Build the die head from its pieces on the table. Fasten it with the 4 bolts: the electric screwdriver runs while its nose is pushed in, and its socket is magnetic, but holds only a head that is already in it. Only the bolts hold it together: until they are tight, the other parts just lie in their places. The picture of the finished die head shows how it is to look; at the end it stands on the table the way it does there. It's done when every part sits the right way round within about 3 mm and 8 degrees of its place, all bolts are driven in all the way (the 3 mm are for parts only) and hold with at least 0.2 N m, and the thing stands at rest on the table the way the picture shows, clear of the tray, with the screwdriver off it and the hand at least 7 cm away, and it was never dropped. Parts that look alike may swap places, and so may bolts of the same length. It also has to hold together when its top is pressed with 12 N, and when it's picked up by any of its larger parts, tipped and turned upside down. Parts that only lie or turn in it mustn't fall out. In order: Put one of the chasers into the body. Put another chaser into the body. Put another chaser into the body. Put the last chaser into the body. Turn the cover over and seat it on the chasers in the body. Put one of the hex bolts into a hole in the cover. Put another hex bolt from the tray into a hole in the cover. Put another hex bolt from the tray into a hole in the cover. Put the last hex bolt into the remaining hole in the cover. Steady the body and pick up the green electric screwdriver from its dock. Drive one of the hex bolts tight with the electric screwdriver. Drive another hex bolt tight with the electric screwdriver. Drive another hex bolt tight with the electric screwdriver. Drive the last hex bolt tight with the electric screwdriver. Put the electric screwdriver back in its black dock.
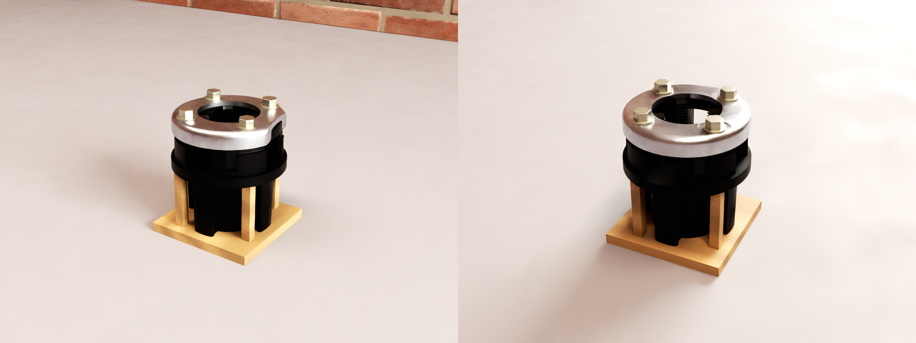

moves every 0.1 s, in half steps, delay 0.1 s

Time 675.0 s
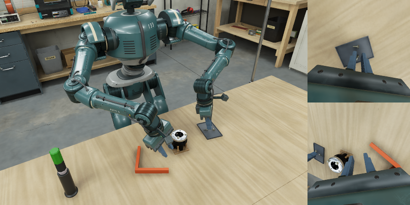C534 R508665407532594511437530429030e424608437 L558676454522597494473500404015e585607521

L500512500
L498512501
L500510500
L500510500
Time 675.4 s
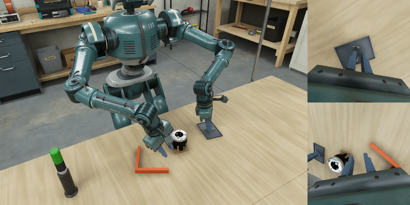C534 R508665407532594511437530429030e424608437 L558678455522597494473500404015e584608521

L499510498
L500510500
L500508500
L500508500
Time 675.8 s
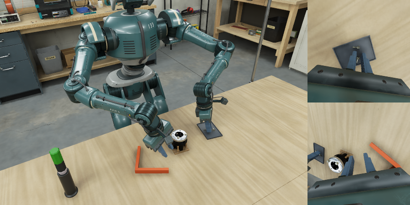C534 R508665407532594511437530429030e424608437 L559681455522597494473500404015e584610520

L500508500
L500508500
L500506500
L500500500
hold
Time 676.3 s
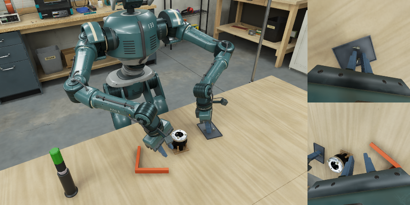C534 R508665407532594511437530429030e424608437 L559681455522597494473500404015e584610520

hold
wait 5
L500498500500500500495
hold
hold
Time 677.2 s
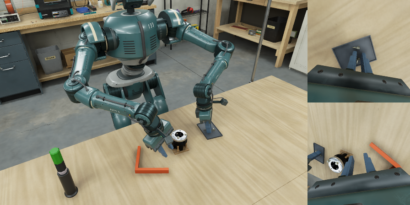C534 R508665407532594511437530429030e424608437 L559681455522597494473500404010e584610520

hold
L498500501
L496500501
hold
hold
